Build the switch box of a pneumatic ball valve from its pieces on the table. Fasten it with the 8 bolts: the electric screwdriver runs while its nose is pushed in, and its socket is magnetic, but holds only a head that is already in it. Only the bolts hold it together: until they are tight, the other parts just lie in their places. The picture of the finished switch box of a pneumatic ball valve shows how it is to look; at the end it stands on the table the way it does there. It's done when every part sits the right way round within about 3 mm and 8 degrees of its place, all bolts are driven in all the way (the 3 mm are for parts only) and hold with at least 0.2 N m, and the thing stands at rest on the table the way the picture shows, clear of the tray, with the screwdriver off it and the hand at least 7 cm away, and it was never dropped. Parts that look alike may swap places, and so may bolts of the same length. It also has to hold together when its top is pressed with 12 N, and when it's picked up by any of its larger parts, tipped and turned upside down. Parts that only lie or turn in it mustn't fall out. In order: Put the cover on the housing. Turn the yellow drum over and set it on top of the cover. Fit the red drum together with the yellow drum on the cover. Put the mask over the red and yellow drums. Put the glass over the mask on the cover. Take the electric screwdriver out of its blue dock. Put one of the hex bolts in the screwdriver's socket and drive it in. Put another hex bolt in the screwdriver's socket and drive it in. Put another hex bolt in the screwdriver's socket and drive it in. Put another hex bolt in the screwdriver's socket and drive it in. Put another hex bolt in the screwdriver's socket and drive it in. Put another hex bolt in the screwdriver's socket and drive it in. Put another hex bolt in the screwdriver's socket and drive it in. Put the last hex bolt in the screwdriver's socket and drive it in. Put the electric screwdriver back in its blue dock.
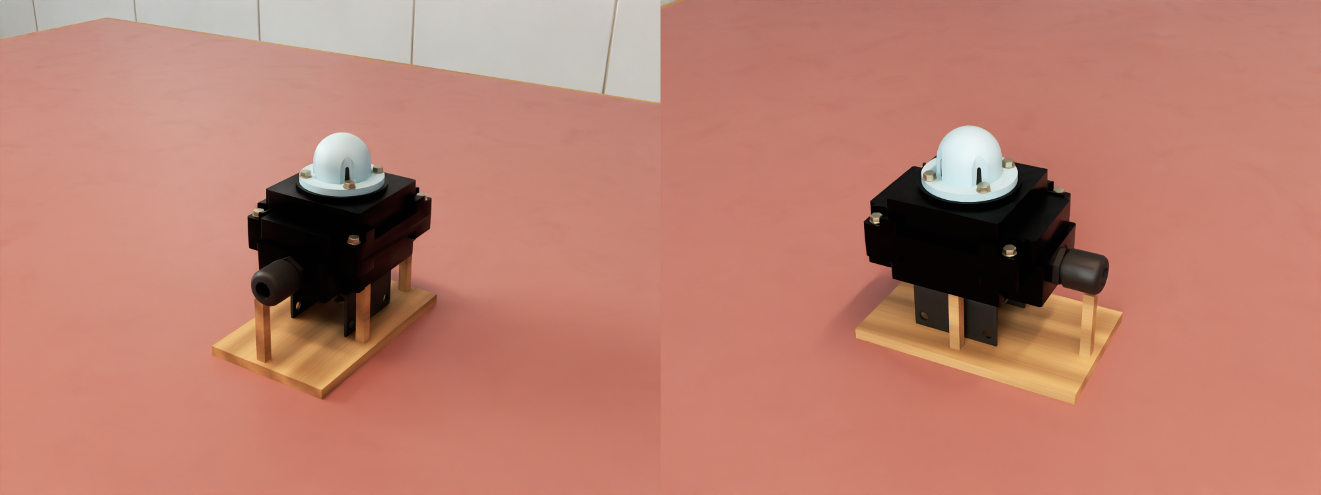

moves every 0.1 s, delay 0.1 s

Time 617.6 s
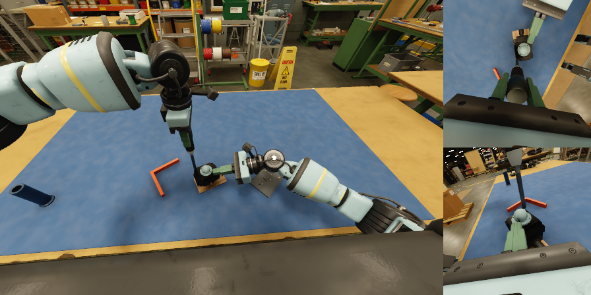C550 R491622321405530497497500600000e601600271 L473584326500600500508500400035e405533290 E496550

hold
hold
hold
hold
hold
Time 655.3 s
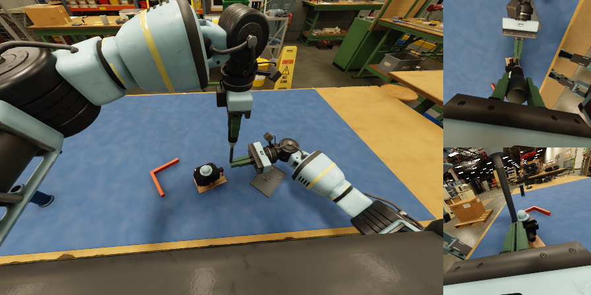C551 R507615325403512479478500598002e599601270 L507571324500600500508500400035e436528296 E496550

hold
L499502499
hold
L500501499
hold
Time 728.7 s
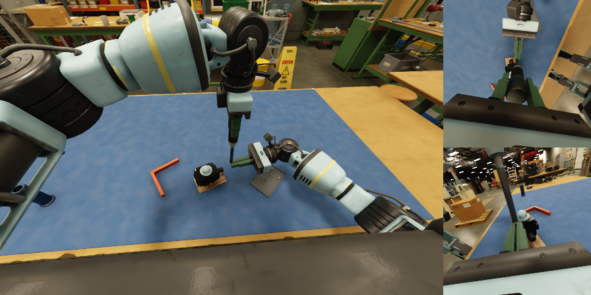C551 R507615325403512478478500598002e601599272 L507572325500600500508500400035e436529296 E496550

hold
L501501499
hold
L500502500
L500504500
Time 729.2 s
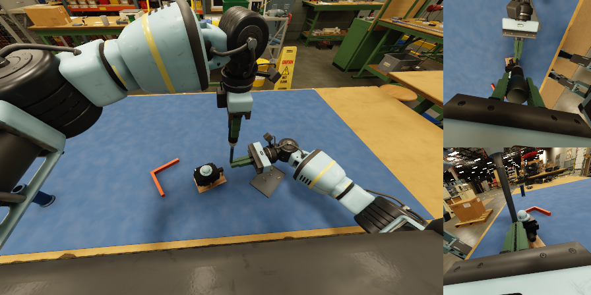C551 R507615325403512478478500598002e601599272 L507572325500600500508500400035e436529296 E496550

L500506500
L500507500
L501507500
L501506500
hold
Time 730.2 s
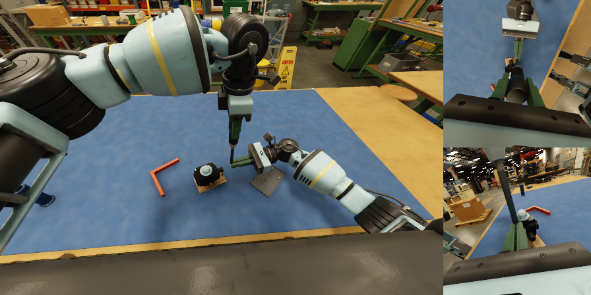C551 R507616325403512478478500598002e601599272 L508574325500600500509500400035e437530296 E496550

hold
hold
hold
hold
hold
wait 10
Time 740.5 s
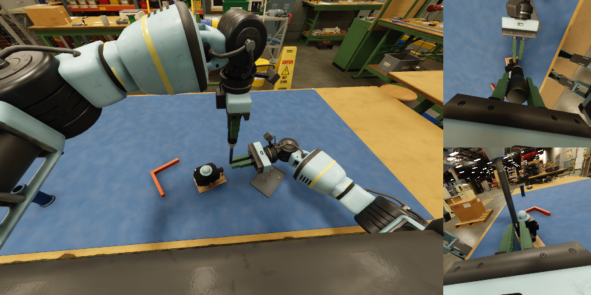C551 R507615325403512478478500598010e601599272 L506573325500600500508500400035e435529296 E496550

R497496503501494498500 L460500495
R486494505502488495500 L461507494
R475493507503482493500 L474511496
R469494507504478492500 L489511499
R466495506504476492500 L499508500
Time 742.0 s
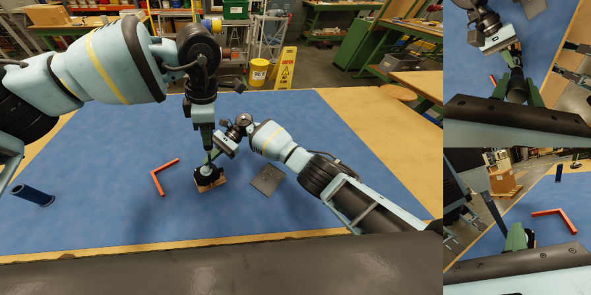C551 R482613324429531437434500575000e565585295 L488577322500600500508500400035e417532294 E496550

R500506500
R500506500
R500506499
R501506499
hold
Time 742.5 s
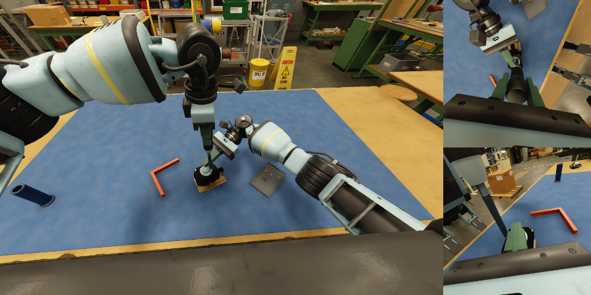C550 R482615324428530437434499575000e563586295 L488577322500600500508500400035e417532294 E496550

hold
hold
hold
hold
hold
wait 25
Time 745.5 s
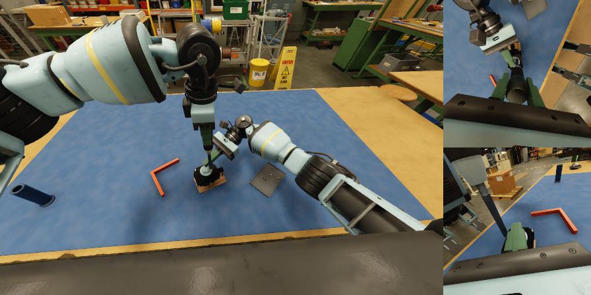C550 R482615324428529437434499575000e563586295 L488577322500600500508500400035e417532294 E496550

hold
hold
hold
hold
hold
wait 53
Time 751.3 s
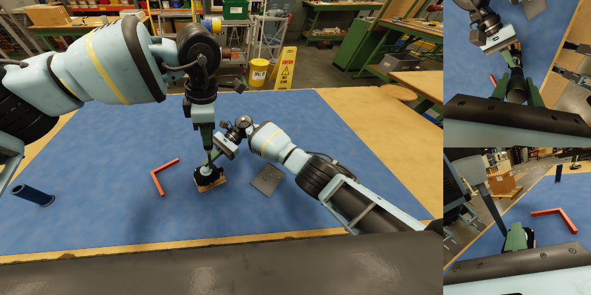C550 R482615324428529437434499575000e563586295 L488577322500600500508500400035e417532294 E496550

hold
hold
hold
hold
hold
hold
hold
hold
hold
hold
hold
R501506499
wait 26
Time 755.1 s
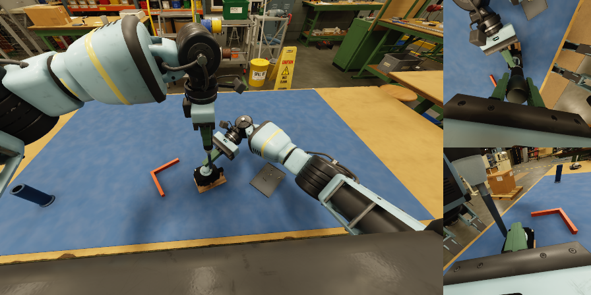C550 R482615324428529437434499575000e563586295 L488577322500600500508500400035e417532294 E496550

hold
hold
hold
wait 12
L500500501
L500501501
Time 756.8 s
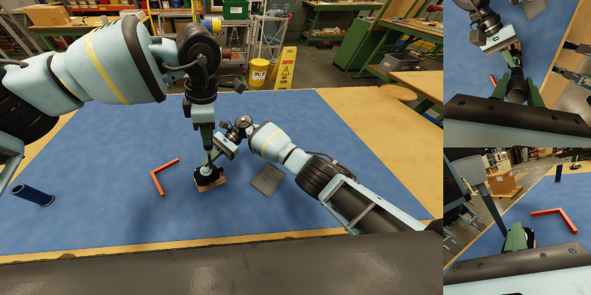C550 R482615324428529437434499575000e563586295 L488577322500600500508500400035e417532294 E496550

L501502500
hold
L500501500
hold
L500501501
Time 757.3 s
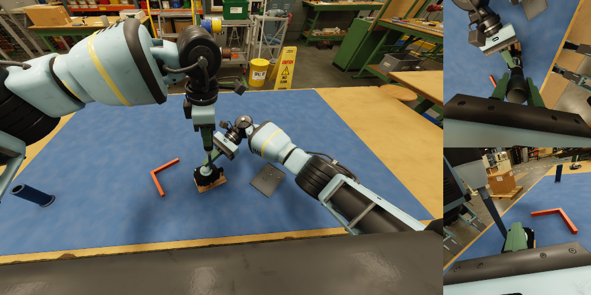C550 R482615324428529437434499575000e563586295 L489578322500600500508500400035e417532294 E496550

L500501501
L500501500
L500501500
L500501500
L500501500
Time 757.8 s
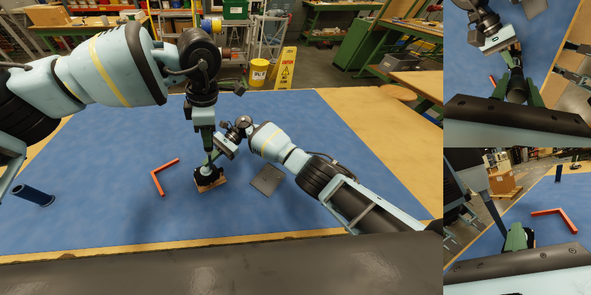C550 R482615324428529437434499575000e563586295 L489579322500600500508500400035e417532294 E496550

L500501501
L500501501
L500501500
L500501500
L500501501
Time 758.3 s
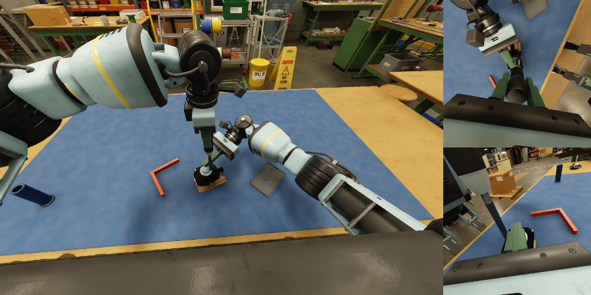C550 R482615324428529437434499575000e563586295 L489579322500600500508500400035e417533294 E496550

L500501501
L500501500
hold
hold
hold
Le501516502
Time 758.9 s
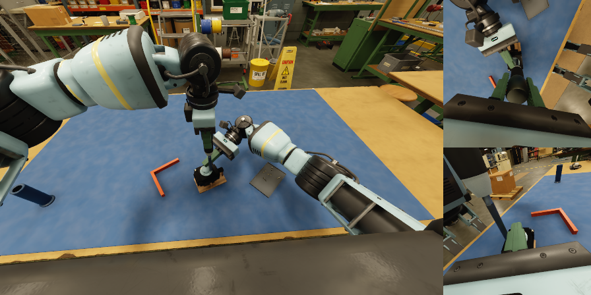C550 R482615324428529437434499575000e563586295 L489580322500600500508500400035e417533294 E496550

hold
hold
hold
hold
hold
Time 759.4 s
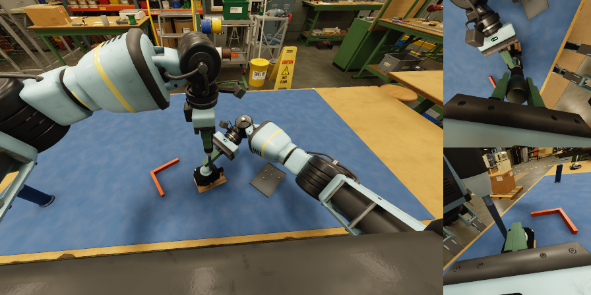C550 R482615324428529437434499575000e564586295 L489580321500600500508500400035e417537295 E496550

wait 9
L500500501
L500502501
L500504500
L500504500
L500503501
L500503501
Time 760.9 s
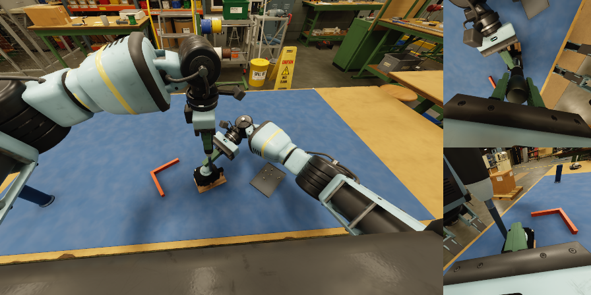C550 R482615324428529437434499575000e564586295 L489581321500600500508500400035e417538295 E496550

L500504500
L500505500
hold
L500504501
L500505501
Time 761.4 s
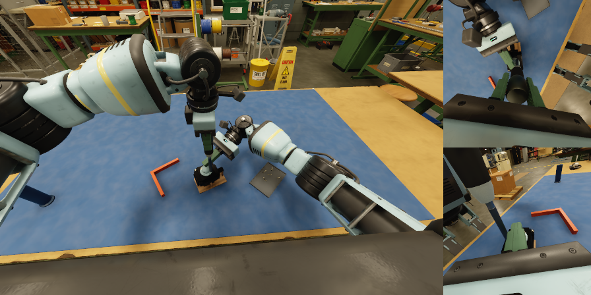C550 R482615324428529437434499575000e564586295 L489582321500600500508500400035e417538295 E496550

hold
L500505501
hold
L500505501
hold
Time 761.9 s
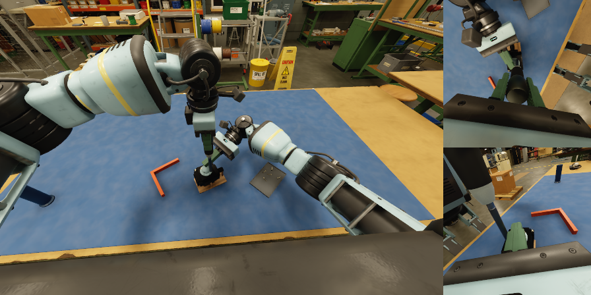C550 R482615324428529437434499575000e564586295 L489582322500600500508500400035e417538295 E496550

L500505500
hold
L500505501
L500506501
hold
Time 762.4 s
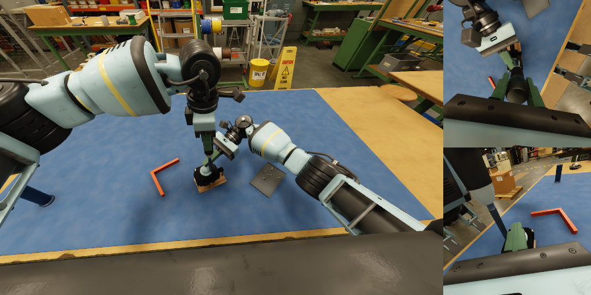C550 R482615324428529437434499575000e564586295 L489583322500600500508500400035e417539295 E496550

hold
hold
hold
hold
L500506501
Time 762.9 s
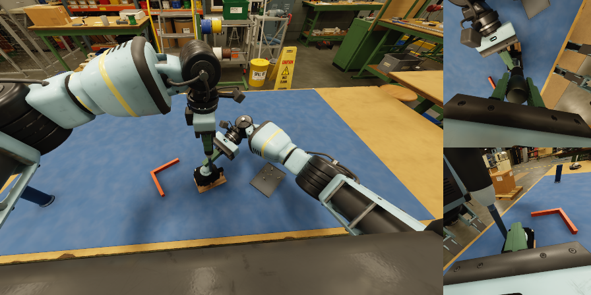C550 R482615324428529437434499575000e564586295 L489583322500600500508500400035e417539295 E496550

hold
hold
hold
hold
hold
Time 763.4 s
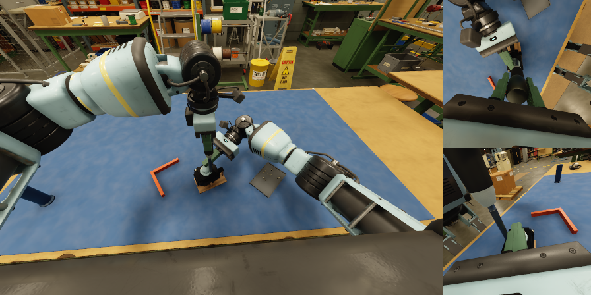C550 R482615324428529437434499575000e564586295 L489583322500600500508500400035e417539295 E496550

hold
L500506500
hold
L500505501
L500505501
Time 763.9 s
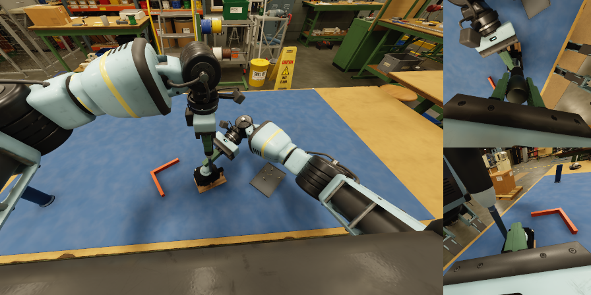C550 R482615324428529437434499575000e564586295 L489583321500600500508500400035e417539295 E496550

hold
hold
L500506501
hold
hold
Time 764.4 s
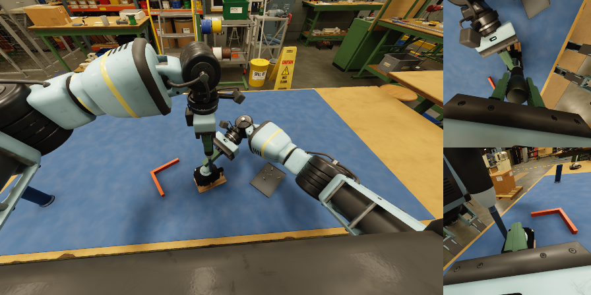C550 R482615324428529437434499575000e564586295 L489583322500600500508500400035e417539295 E496550

hold
hold
hold
L500506500
hold
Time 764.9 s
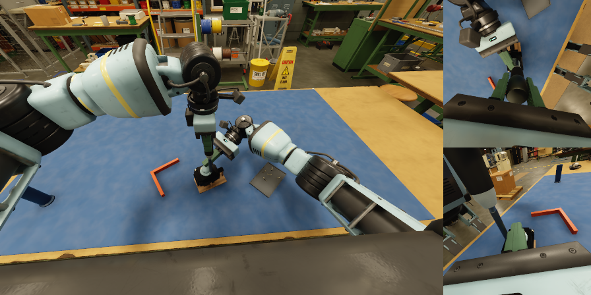C550 R482615324428529437434499575000e564586295 L489584322500600500508500400035e417539295 E496550

hold
L500505501
hold
hold
L500506501
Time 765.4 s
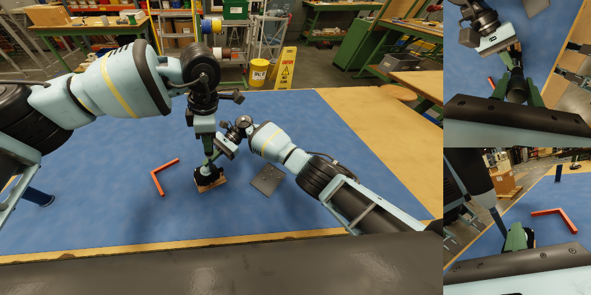C550 R482615324428529437434499575000e564586295 L489584322500600500508500400035e417539295 E496550

hold
hold
hold
hold
hold
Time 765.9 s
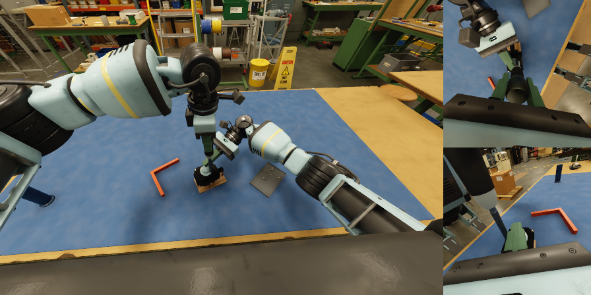C550 R482615324428529437434499575000e564586295 L489584322500600500508500400035e417539295 E496550

hold
Le502525501
hold
hold
hold
hold
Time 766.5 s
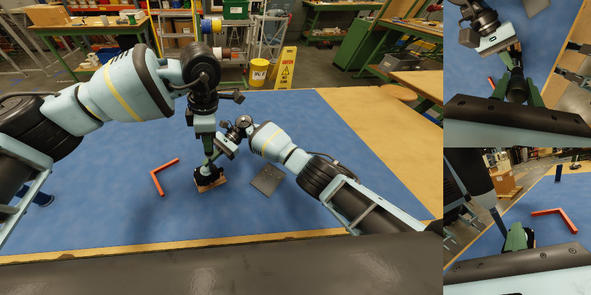C550 R482614324428529437434499575000e564586295 L489584321500600500508500400035e418545295 E496550

hold
hold
hold
hold
hold
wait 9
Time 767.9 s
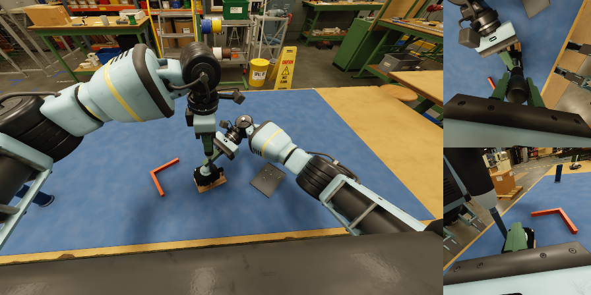C550 R482614324428529437434499575000e564586295 L489584321500600500508500400035e418545295 E496550

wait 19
L500505500
L500503500e498497500
L500500501e498492500
L500496501e498489499
R501503500 L500492501
R502498501 L500487500
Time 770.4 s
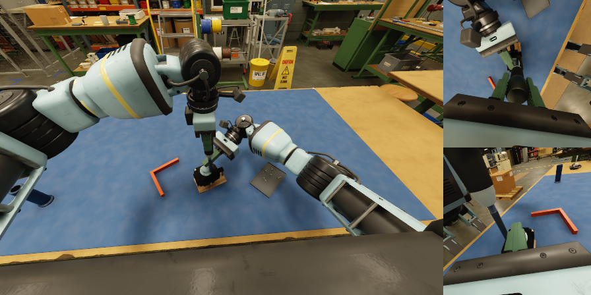C550 R482614324428529437434499575000e564586295 L489582321500600500508500400035e417541295 E496550

R507490504500500498514 L500482500e501485500
R513479510500500498510 L501480500e500477499
R520473515500501497500e512482509 L500483500
R527470519499502494500 L500488500
R534472519498503489500 L500494500
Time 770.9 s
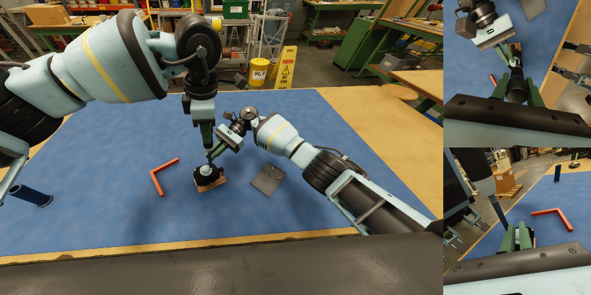C551 R487606327429532437434502575010e568581297 L489573321500600500508500400035e417533294 E496550

R539479516496506483500
R541485513496509478500
R540494508495511473500
R537502503495513472500 L500499500
R534508500496515472500
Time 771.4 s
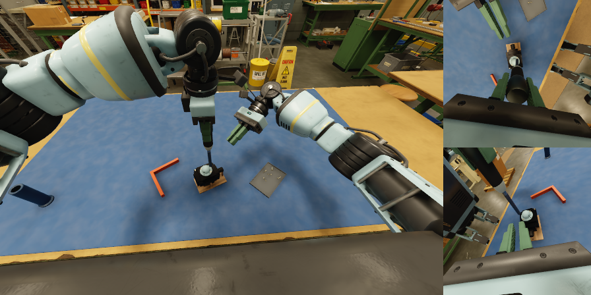C551 R508596335436552444450527582010e582569300 L489573321500600500508500400035e418532294 E496550

R531513498497517472500
R529516496498519473500
R526519493499520475500
R525521492500521475500
R525523492501522476500
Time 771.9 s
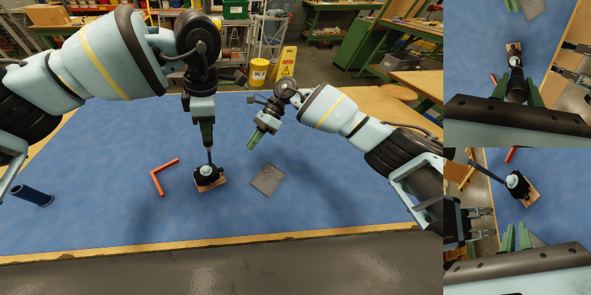C551 R524603334453579459499545589010e598563296 L489573321500600500508500400035e418532294 E496550

R524524492503523477500
R522525491504524478500
R521526490505525480500
R520528489506525481500
R520530488508526482500
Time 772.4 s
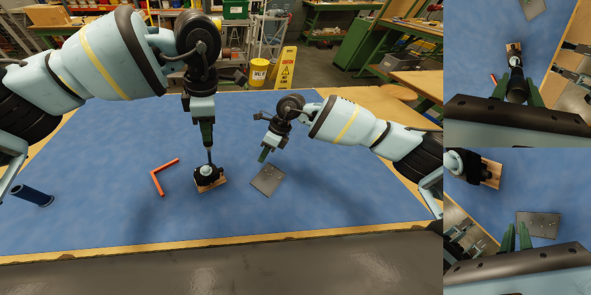C551 R537617329478596480554529579010e609561291 L489573321500600500508500400035e418532294 E496550

R517531488509524485500
R515531489508521488500e505506495
R510525493506514492500
R505517497503507496500
R501510499
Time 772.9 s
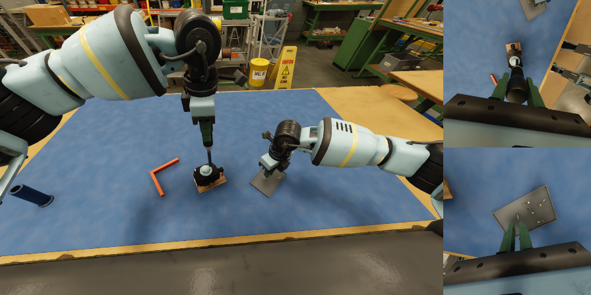C551 R546632324499600499585501552010e613563287 L489572321500600500508500400035e418532294 E496550

hold
hold
hold
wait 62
R500501500
R500504500
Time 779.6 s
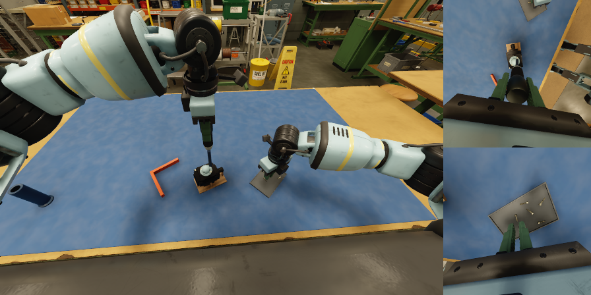C551 R546635323500600500586500551010e612564287 L489572321500600500508500400035e418532294 E496550

R500507500500501500500
R500512500500502500500
R500515500500502500500
R500514500
R500511500
